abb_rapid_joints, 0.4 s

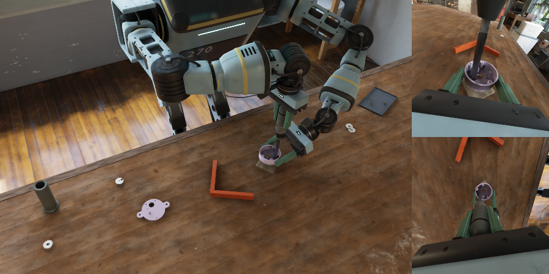R joints 125 8 -85 82 95 -95 -25, 512 25 968, 0 2 -100, -98 -17 0, 30. L joints 103 39 -107 93 -10 29 -108, 497 25 803, 0 -94 -34, -100 0 0, 68. Torso joints 372. Base. Camera 1136 -537 1727, -62 31 -72, 44 90 1
T_ROB_R: MoveAbsJ [125.4,7.6,-85.2,81.5,95.4,-95.1,-25.4], vmax, fine, tool0;
T_ROB_R: g_MoveTo 30.4;
T_ROB_L: MoveAbsJ [103.2,39.0,-107.1,92.8,-9.9,29.0,-107.8], vmax, fine, tool0;
T_ROB_L: g_MoveTo 67.8;
Set_torso [372.4];
Set_base [0.0,0.0,0.0];

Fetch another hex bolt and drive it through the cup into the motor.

T_ROB_R: MoveAbsJ [125.2,8.0,-85.2,82.5,95.6,-95.1,-24.9], vmax, fine, tool0;
T_ROB_R: g_MoveTo 0.0;
T_ROB_L: g_MoveTo 61.7;
